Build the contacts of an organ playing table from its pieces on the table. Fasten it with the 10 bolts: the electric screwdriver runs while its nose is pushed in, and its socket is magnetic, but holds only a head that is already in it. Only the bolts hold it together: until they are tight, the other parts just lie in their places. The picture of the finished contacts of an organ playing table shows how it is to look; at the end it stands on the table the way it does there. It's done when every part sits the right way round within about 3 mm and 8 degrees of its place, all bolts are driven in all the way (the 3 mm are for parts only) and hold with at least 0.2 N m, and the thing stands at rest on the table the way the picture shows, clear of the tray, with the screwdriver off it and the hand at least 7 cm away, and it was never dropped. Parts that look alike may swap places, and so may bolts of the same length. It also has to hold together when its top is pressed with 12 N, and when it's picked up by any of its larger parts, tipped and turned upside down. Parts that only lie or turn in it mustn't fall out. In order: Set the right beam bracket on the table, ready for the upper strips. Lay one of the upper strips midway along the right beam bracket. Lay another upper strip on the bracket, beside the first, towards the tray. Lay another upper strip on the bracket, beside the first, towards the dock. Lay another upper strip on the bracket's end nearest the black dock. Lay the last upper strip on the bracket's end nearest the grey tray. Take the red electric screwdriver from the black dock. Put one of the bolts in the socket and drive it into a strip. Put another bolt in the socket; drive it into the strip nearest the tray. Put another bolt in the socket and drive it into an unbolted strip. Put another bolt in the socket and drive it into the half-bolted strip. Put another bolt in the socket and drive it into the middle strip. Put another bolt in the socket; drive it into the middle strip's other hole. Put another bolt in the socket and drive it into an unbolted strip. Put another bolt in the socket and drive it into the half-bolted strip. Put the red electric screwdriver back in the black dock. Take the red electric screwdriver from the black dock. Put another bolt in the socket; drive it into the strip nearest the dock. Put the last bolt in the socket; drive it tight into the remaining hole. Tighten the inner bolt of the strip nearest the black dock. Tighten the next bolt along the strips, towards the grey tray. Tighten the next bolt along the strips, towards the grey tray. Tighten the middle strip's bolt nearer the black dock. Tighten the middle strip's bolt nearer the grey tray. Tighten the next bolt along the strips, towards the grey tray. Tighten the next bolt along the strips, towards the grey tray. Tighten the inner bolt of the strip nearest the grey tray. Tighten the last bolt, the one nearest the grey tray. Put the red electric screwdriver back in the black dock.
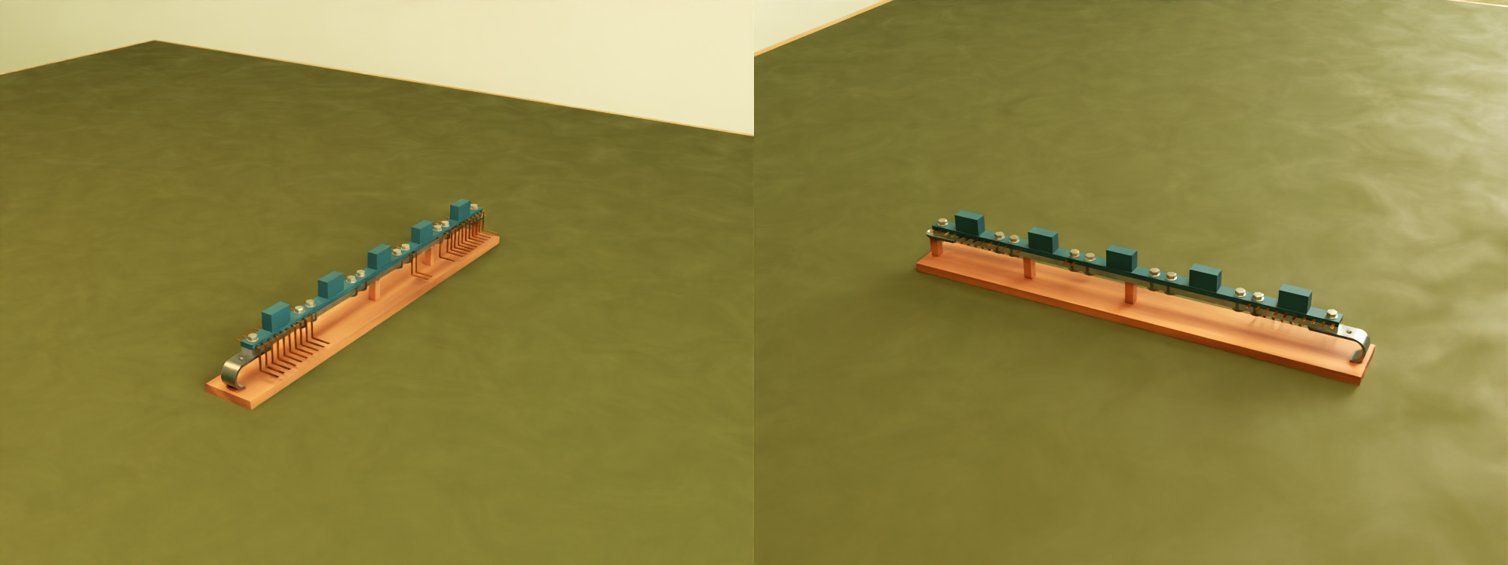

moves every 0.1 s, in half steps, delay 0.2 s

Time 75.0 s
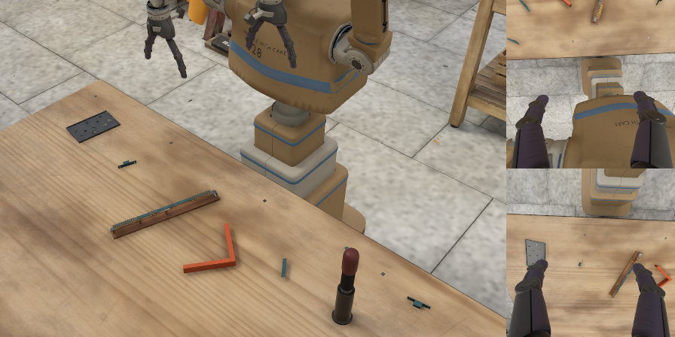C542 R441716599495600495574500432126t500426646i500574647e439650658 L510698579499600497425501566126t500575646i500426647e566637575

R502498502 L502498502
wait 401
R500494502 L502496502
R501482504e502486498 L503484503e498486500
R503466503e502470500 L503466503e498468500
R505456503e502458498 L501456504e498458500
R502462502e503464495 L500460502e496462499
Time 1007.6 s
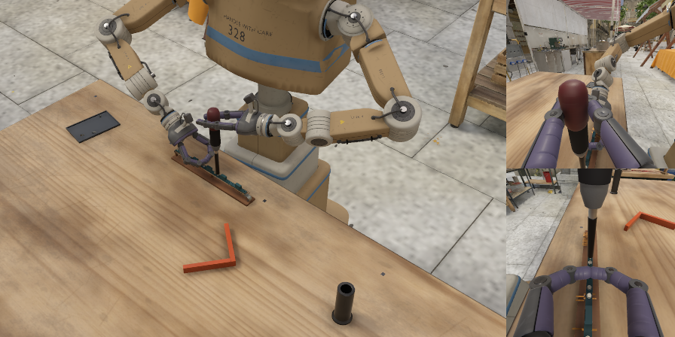C542 R461779566561556444433500426000t500494629i500504630e394721653 L469735568410508543543497590008t500489649i500464657e590719539

Lt512454459i488557486
Lt511454460i488556486
Lt511454460i488556486
Lt512454460i488556486
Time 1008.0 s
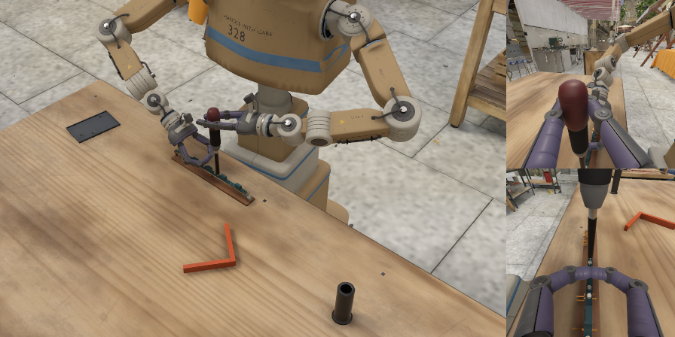C542 R461779566561556444433500426000t500494629i500504630e394721653 L469735568410508543543497590008t500489649i500464657e590719539

Lt512454459i488556487
Lt511454460i488556487
Lt512454460i488556487
Lt512454459i488557487
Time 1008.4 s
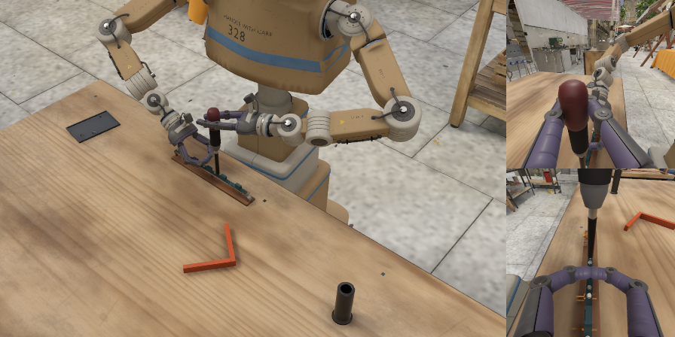C542 R461779566561556444433500426000t500494629i500504630e394721653 L469735568410508543543497590009t500488648i500463657e590719538

Lt512454460i488558486
Lt512454460i488558486
Lt512454459i488558486
Lt512454460i488557486
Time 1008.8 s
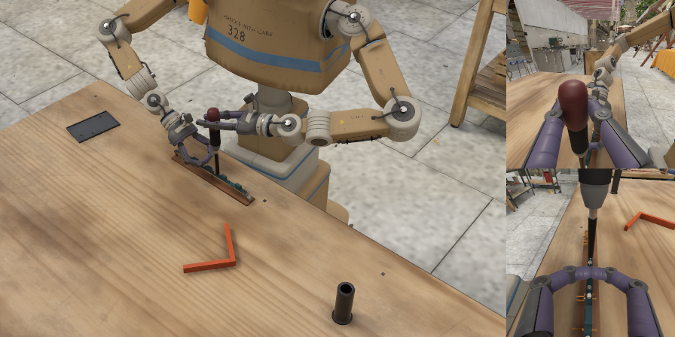C542 R461779566561556444433500426000t500494629i500504630e394721653 L469735568410508543543497590009t500489649i500463657e590719538

Lt512454460i488557486
Lt512454460i488557486
Lt512454459i488557486
Lt512454460i488557486
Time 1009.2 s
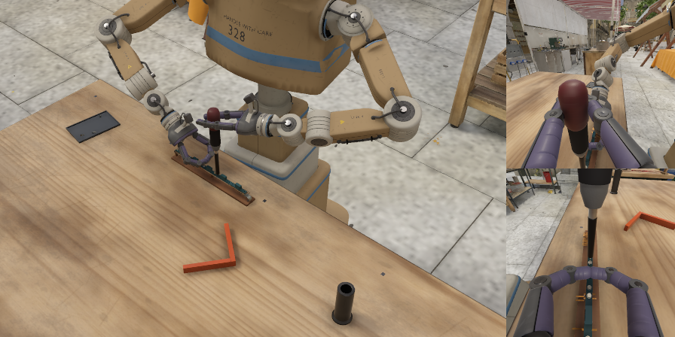C542 R461779566561556444433500426000t500494629i500504630e394721653 L469735568410508543543497590009t500489649i500464657e590719538

Lt512454460i488557486
Lt512454459i488557486
Lt512454460i488557486
Lt512454460i488557486
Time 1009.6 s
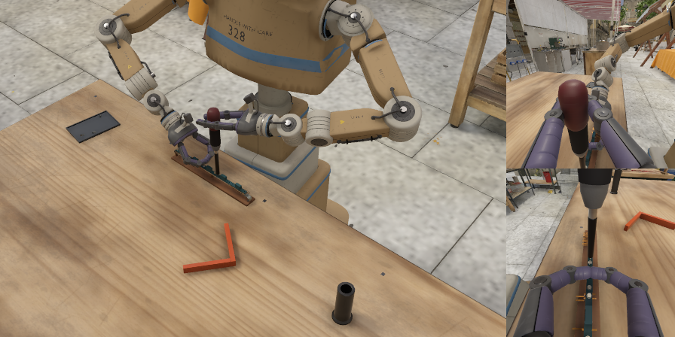C542 R461779566561556444433500426000t500494629i500504630e394721653 L469735568410508543543497590009t500489649i500464657e590719539

Lt512454459i488557486
Lt512454460i488557487
Lt512454460i488556487
Lt512454459i488557487
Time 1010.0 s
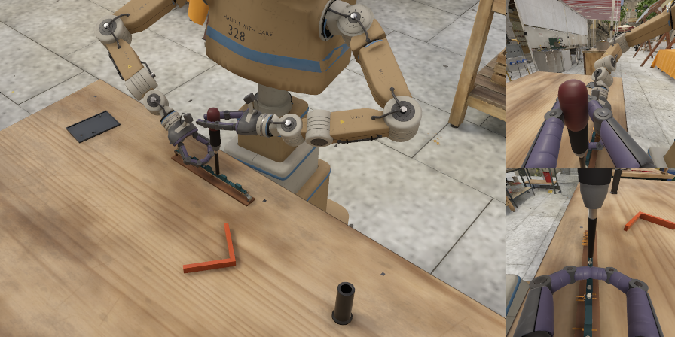C542 R461779566561556444433500426000t500494629i500504630e394721653 L469735568410508543543497590008t500489649i500464657e590719538

Lt512454460i488558486
Lt512454460i488558486
Lt512454459i488559486
Lt512454460i488557486
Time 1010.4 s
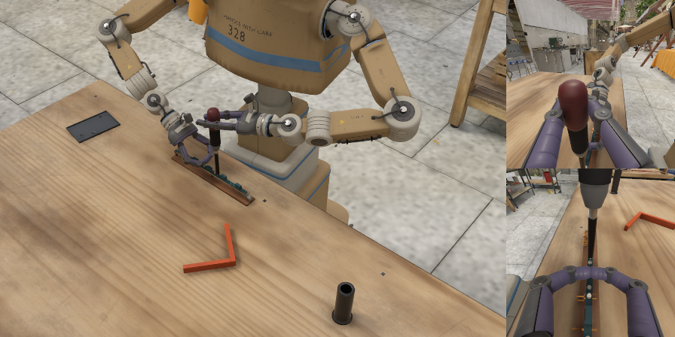C542 R461779566561556444433500426000t500494629i500504630e394721653 L469735568410508543543497590009t500489649i500463657e590719538

Lt512454460i488557486
Lt512454459i488557486
Lt512454460i488557486
L499502504t512454460i488557486
L499506504t512454459i488557486
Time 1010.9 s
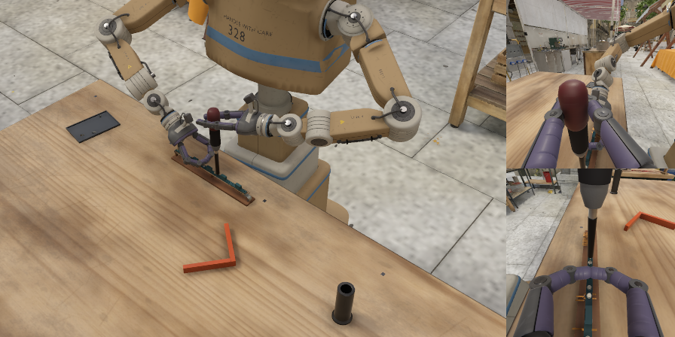C542 R461779566561556444433500426000t500494629i500504630e394721653 L469735568410508543543497590008t500488648i500464657e590719539

Lt512454460i488557486
L502500500t512454460i488557486
Lt512454459i488557486
Lt512454460i488557486
